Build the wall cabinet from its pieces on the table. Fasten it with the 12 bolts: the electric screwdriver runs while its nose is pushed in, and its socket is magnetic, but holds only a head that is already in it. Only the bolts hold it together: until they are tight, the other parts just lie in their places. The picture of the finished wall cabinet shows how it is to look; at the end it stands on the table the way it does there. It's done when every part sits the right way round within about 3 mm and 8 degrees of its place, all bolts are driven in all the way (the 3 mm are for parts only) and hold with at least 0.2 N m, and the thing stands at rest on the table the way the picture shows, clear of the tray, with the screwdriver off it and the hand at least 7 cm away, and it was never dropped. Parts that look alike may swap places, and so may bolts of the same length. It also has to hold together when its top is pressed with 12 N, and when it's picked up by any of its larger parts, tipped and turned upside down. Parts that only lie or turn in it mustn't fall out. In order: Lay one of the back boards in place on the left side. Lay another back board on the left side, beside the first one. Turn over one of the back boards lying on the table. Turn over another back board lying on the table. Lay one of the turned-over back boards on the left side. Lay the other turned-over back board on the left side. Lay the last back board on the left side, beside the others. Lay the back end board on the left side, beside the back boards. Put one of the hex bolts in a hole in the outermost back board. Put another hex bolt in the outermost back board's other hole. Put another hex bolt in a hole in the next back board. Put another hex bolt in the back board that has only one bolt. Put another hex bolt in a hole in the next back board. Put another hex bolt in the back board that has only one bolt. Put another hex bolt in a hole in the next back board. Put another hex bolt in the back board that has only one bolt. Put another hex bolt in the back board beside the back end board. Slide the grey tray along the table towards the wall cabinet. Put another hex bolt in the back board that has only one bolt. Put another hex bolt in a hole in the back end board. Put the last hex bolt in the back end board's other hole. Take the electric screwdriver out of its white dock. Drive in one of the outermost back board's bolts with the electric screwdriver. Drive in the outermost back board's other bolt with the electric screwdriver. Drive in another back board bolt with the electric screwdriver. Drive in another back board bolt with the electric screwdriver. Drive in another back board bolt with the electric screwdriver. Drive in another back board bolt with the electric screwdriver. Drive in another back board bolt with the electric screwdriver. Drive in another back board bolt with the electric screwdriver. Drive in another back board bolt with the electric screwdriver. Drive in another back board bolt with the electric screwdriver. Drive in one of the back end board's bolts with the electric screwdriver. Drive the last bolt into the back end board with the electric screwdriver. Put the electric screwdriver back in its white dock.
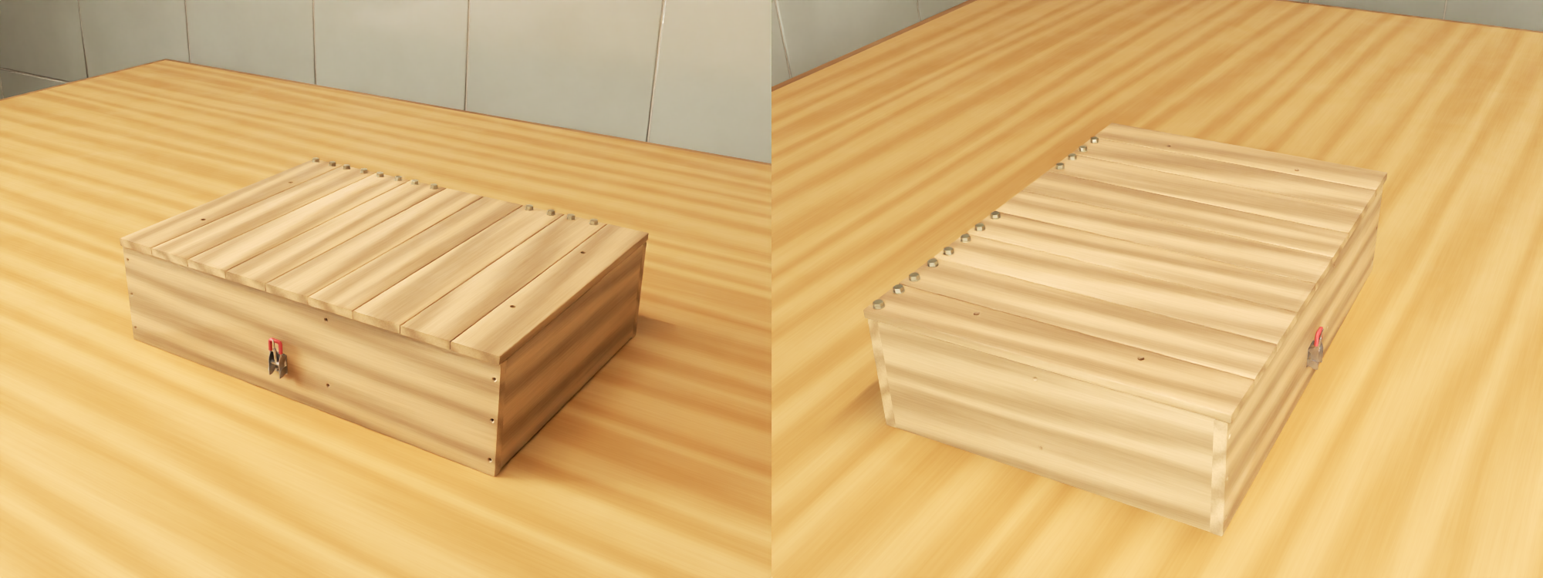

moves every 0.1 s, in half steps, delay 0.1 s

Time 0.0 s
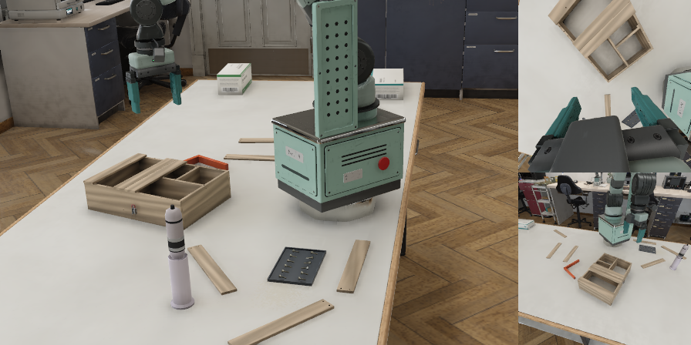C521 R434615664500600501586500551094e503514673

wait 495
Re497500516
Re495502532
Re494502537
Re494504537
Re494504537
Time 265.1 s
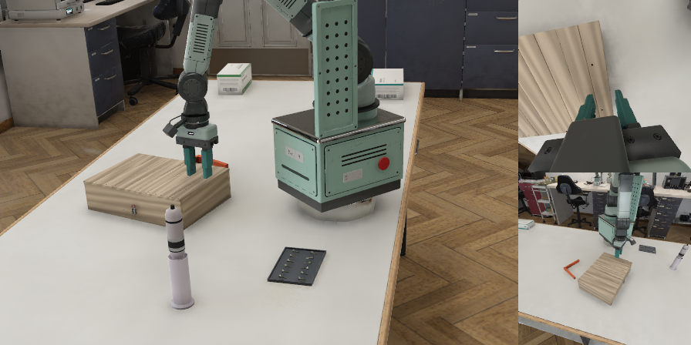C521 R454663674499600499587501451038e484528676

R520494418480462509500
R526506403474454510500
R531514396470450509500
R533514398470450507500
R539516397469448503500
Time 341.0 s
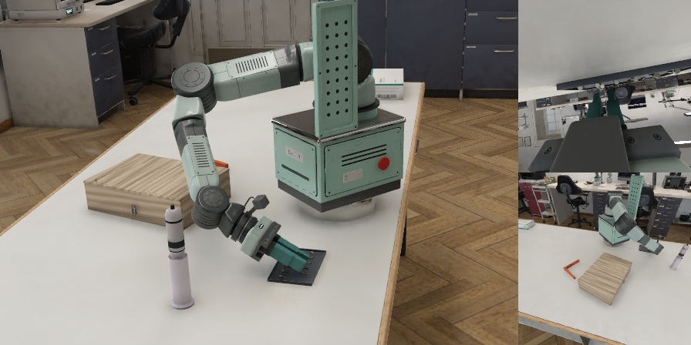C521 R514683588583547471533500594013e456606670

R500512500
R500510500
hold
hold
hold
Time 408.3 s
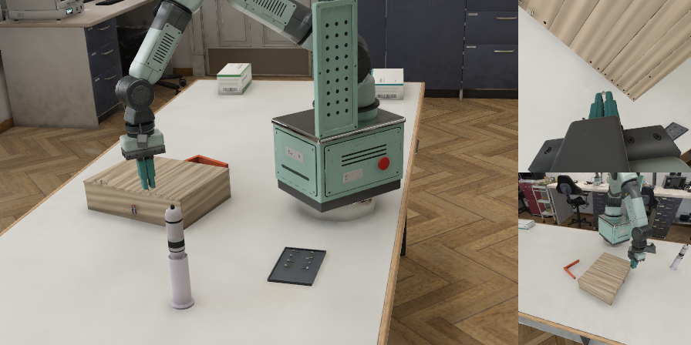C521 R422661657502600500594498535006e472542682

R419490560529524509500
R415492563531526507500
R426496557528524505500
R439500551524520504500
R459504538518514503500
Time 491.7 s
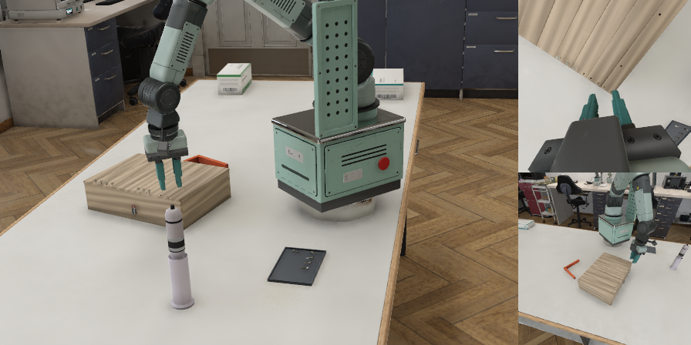C521 R438661652500599510597497526028e479534670

R596516447459466477500
R591518450462466473500
R593518452462466471500e461566589
R595518453464466470500
R595516451467466468500
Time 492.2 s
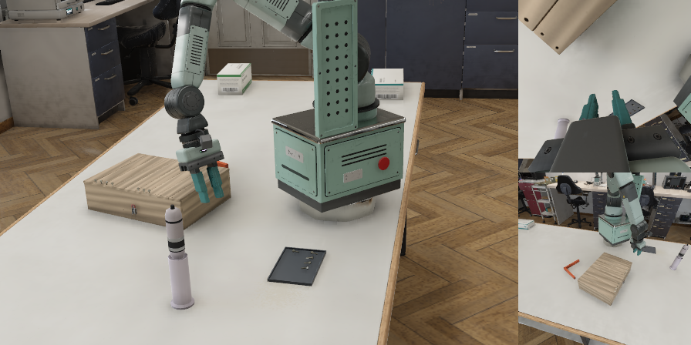C521 R466665638525594476581493558028e473542690

R600518446469466465500
R602518444472466461500e452616520
R604520444473464457500
R598518447477464458500
R587520452482468463500
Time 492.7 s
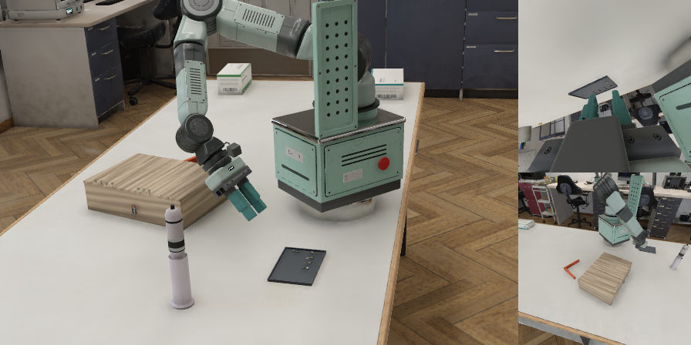C521 R490669625558575467559490580028e461569699

R572524459487474469500
R554528468490480476500
R534530479493486483500
R518530489498492489500
R509524495
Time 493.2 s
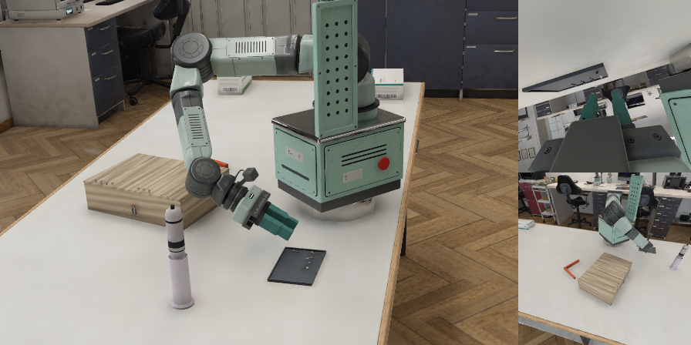C521 R510676614584548477532489594028e456594688

R502516498500500500500
R500506500
hold
hold
hold
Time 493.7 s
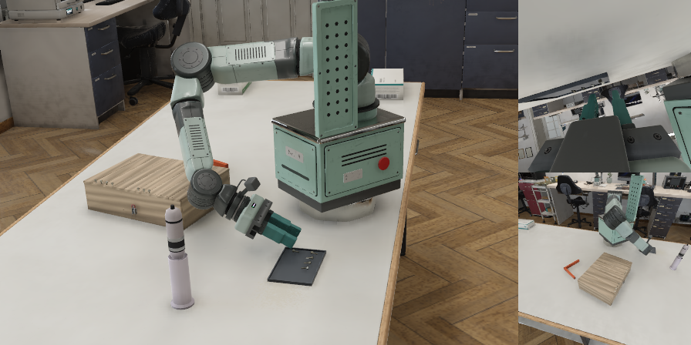C521 R511680613585547478531489594028e455598686

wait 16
R500502500500500500485e501508506
R500506500
R500510500
R500514500
R500516500
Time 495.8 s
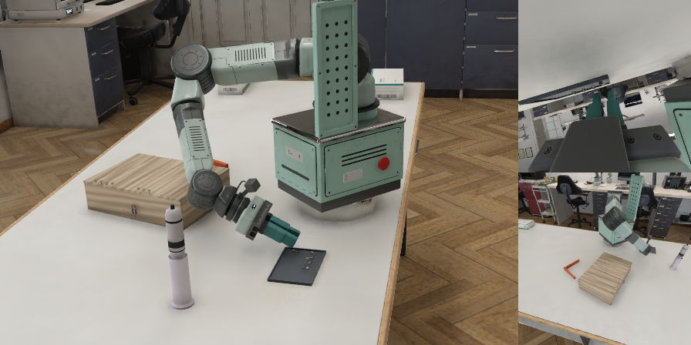C521 R511681613585547478531489594013e456599687

R500516500
R500516500
R498512500
R498508500
R500504500
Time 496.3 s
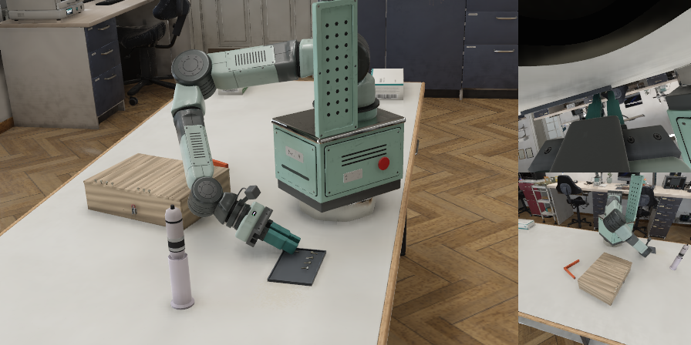C521 R511685613586547478531489594013e456602686

hold
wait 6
R502500500500500500487
hold
hold
R500500500
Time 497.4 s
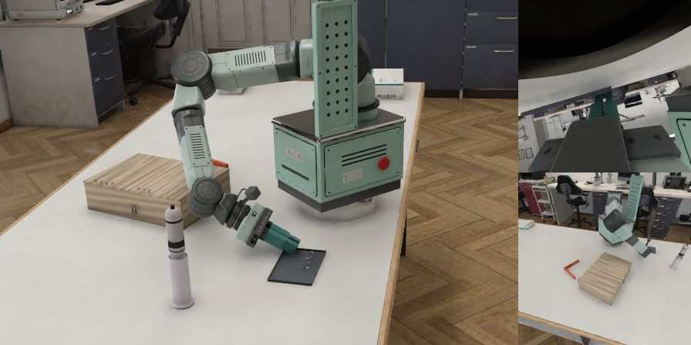C521 R511685613585547478531489594007e456602686

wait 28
R500496500
R500492500
R500486500
R498478502
R493466505502504502500
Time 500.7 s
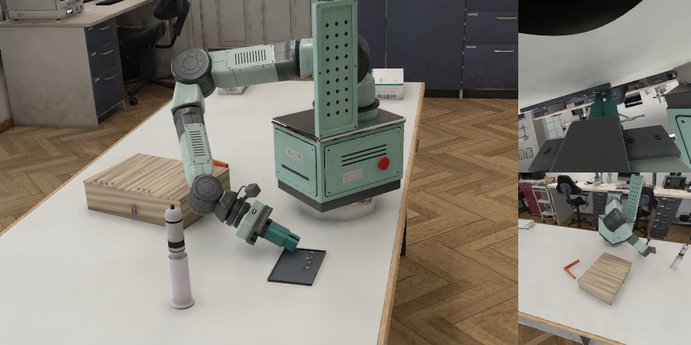C521 R511683613585547478531489594006e456601686

R484458510503508509500
R466456521505514517500
R448460532508520524500
R430466543513526531500e522394552
R417470551518532537500
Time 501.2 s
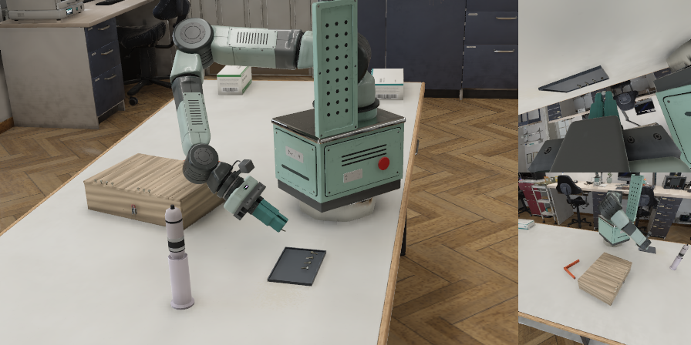C521 R502673619574560470544489589006e457584693

R415476551520534538500
R413480550524534538500
R413480548527534535500
R411480546529534535500
R412484544531532532500
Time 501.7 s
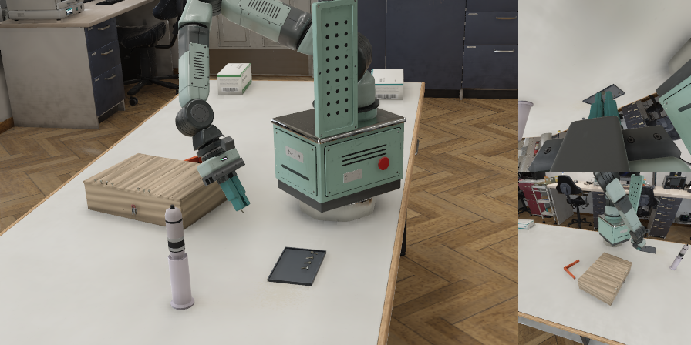C521 R479667632539586468572492569006e467553698

R414486545532530528500
R411488546534532526500
R407486549536534526500e534452418
R407484548539534525500
R405480547541534521500
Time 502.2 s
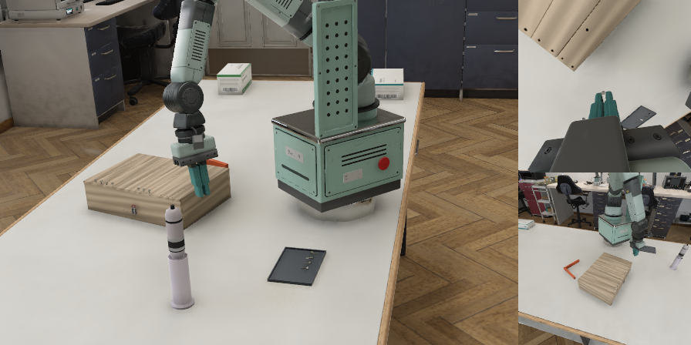C521 R456663644510599490591496542006e477535681

R403478547543534519500
R405482547542534515500e501516421
R414492541538530512500
R434502534531522507500
R458508521521514506500
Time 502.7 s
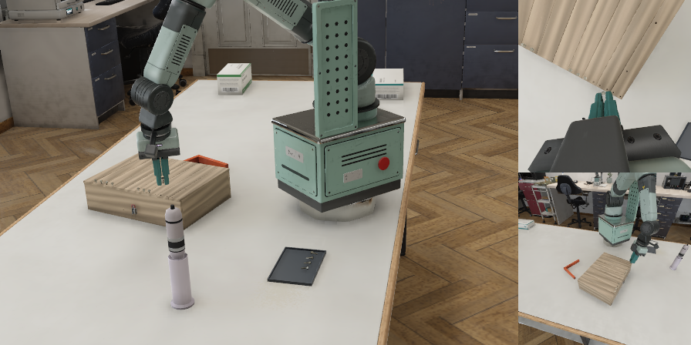C521 R432659656497597524599499513006e479535661

R478510511514508502500
R491510503
R498508502
hold
hold
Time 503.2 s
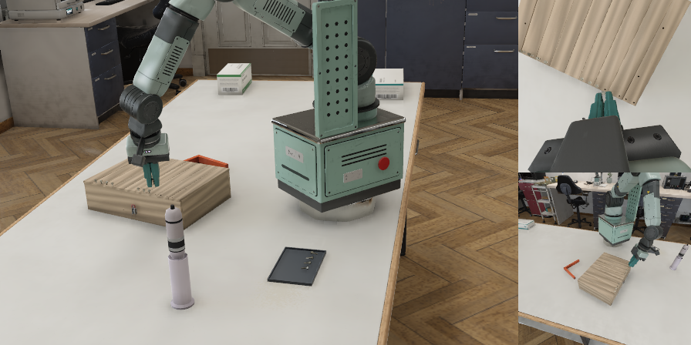C521 R427661658498595532600500508006e477541655

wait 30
R500504500
R500510498
R502516498500500502500
R502522500
R502524500
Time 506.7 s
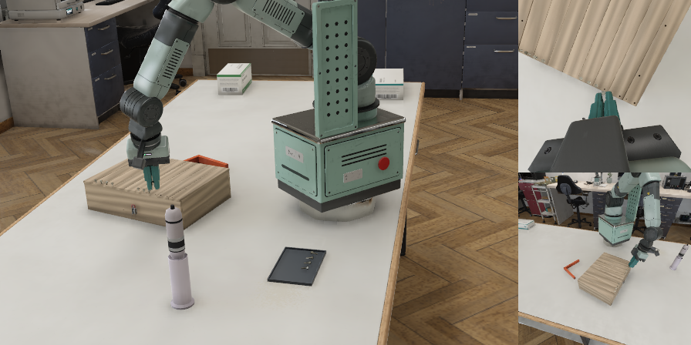C521 R427662658497595532600500508006e476542654

R502518500
R500510500
R500504500
R500502500
hold
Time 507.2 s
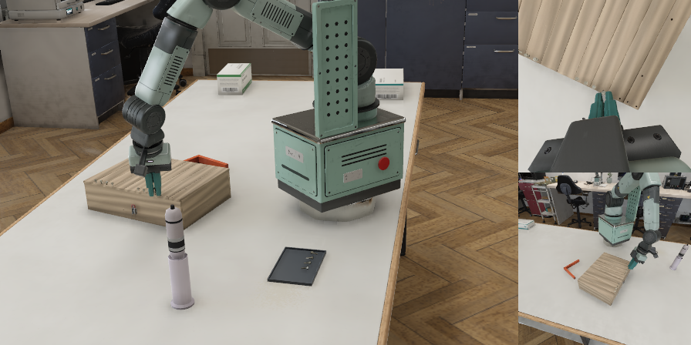C521 R428666658497595532600501508006e475544653

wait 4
R500500500502502502500
R500500500503502507500
R500502500
R500500500502500502500
hold
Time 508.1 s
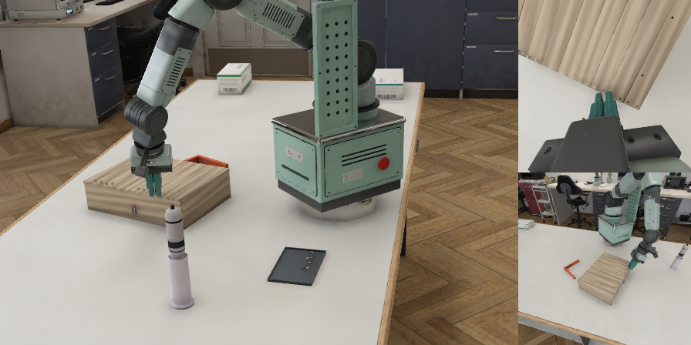C521 R428667658495594533600503507006e476544651

R500500500
hold
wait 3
R500500500498500498500
R498500502497498495500
hold
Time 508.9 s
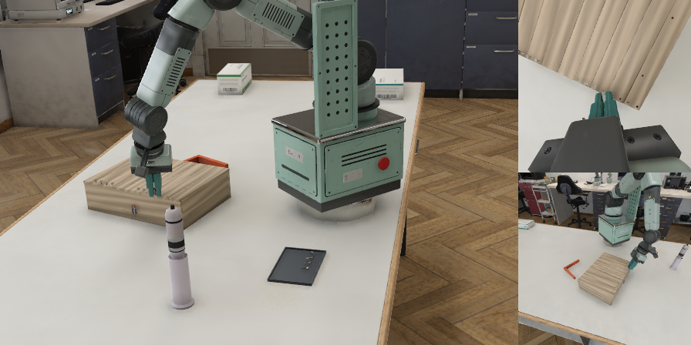C521 R428667658495594533600503507006e476544651

R500502500
hold
hold
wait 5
R502500500498500498500
hold
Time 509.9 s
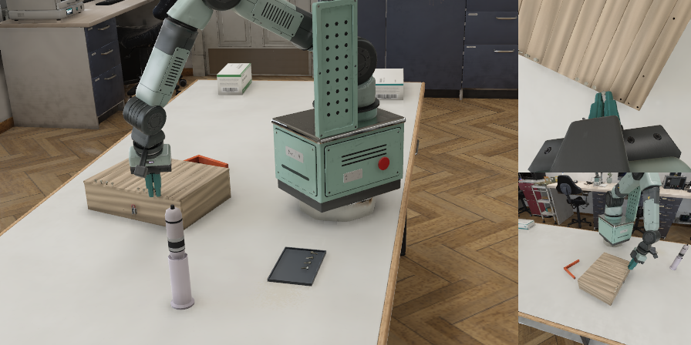C521 R428667658496595532600502508006e475544652

R500502500
R498504500
R498504500
R500506500
R500506498
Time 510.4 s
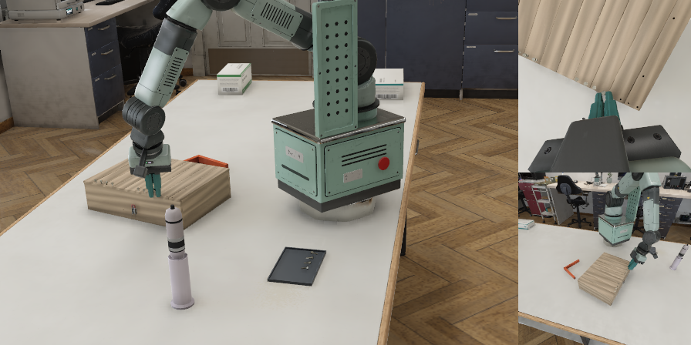C521 R428667658497595532600501508006e474545653

hold
hold
hold
hold
hold
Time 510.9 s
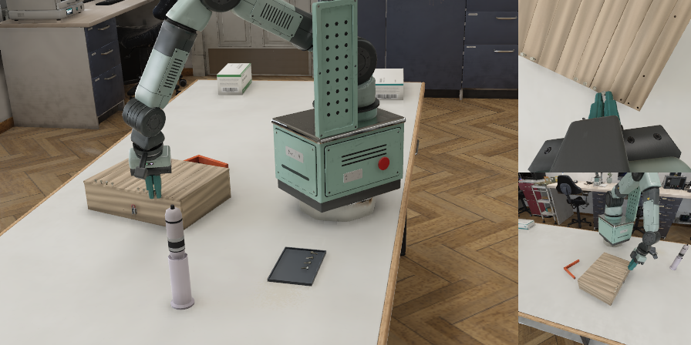C521 R428668658497595532600501508006e474545653

hold
hold
hold
hold
hold
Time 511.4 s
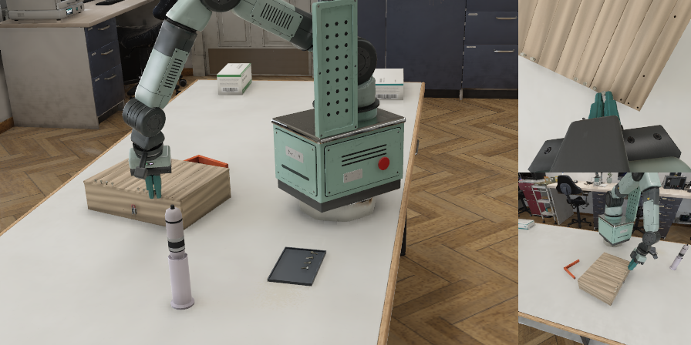C521 R428668658497595532600501508006e474545653

hold
hold
hold
hold
hold
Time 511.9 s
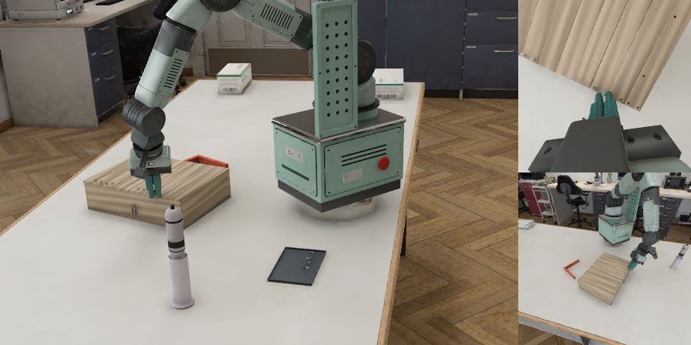C521 R428668658497595532600501508006e474545653

hold
hold
hold
R500500500500500500515
R500500500500500500504
hold
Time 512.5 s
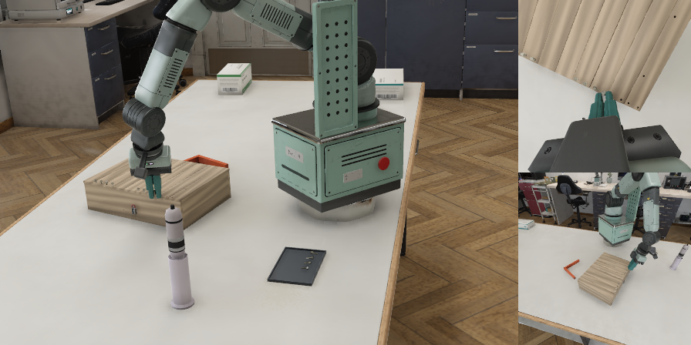C521 R428668658497595532600501508006e474545653

hold
R500500500
R500498500
R500496500
R500492502
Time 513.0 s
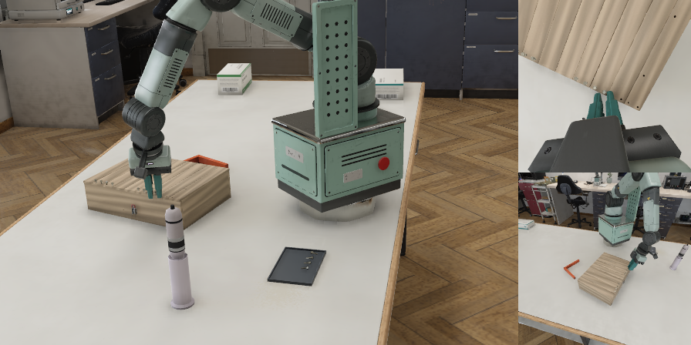C521 R428668658497595532600501508010e474545653

R500490502
R504480501498500500500
R508470499496498499518
R522466489490492498500
R540472478484488497500
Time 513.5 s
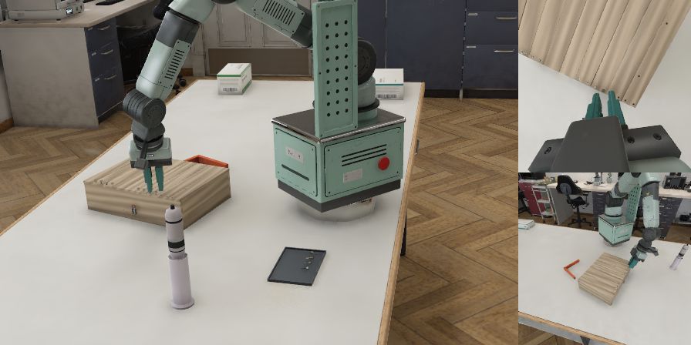C521 R429663658497595530600501509022e476542654

R558488467477482494500e519460546
R574500459469478491500
R582508455465474488500
R592512448462472486500
R598516447461470481500
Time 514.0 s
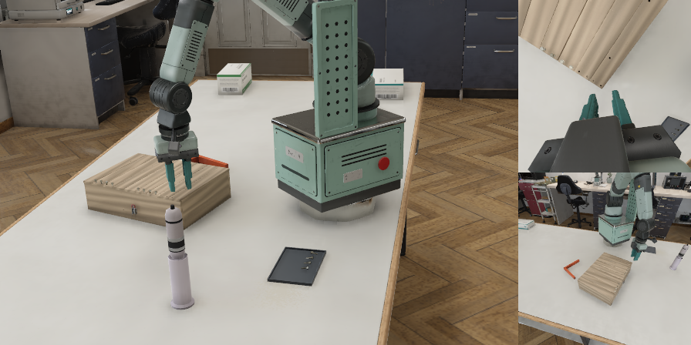C521 R447661648500600504596498528028e481532666

R602518448461470479500
R602516448463470478500
R604514448463470476500
R599512451466470474500
R592516456470472473500
